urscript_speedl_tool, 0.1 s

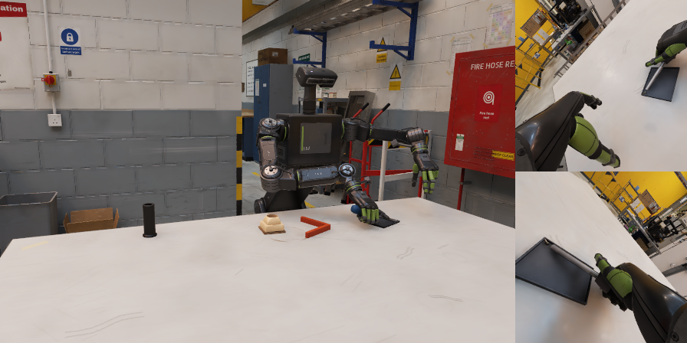R 415 469 1345, -3 99 -15, 51 -12 -85, 0, tips 65 96 79, 21 44 87, 5 39 81, -11 36 76, -29 44 74. L 661 346 1480, 0 100 1, -8 -1 100, 96, tips 15 11 123, 23 -104 125, 6 -104 125, -10 -40 66, -21 -40 60. Base. Camera 468, 0 19 98, 100 -1 0

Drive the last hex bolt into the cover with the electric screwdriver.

speedl(in_tool([0.014, -0.086, -0.015, 0.06, -0.06, 0.62]), a=5) # right
rq_move(255) # right
set_thumb([0.000, 0.000, 0.000]) # right
set_index([0.000, 0.000, 0.000]) # right
set_middle([0.000, 0.000, 0.000]) # right
set_ring([0.000, 0.000, 0.000]) # right
set_little([0.000, 0.000, 0.000]) # right
speedl(in_tool([0.000, 0.000, 0.000, 0.00, 0.00, 0.00]), a=5) # left
rq_move(0) # left
set_thumb([0.000, 0.000, 0.000]) # left
set_index([0.000, 0.000, 0.000]) # left
set_middle([0.000, 0.000, 0.000]) # left
set_ring([0.000, 0.000, 0.000]) # left
set_little([0.000, 0.000, 0.000]) # left
set_base([0.000, 0.000, 0.00])
